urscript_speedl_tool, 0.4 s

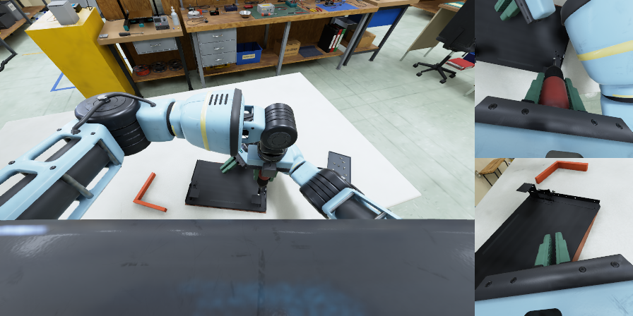R -54 575 331, -74 51 -43, -50 -1 86, 8. L 82 437 226, 0 100 -2, 99 0 -11, 36. Base. Head 0 56. Camera 1365, 0 83 56, 100 0 0

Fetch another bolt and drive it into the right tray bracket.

speedl(in_tool([0.011, -0.001, -0.006, 0.00, 0.00, 0.00]), a=5) # right
rq_move(234) # right
speedl(in_tool([-0.005, -0.004, -0.151, 0.00, 0.00, 0.00]), a=5) # left
rq_move(255) # left
set_base([0.000, 0.000, 0.000])
set_head([0.00, 0.00])
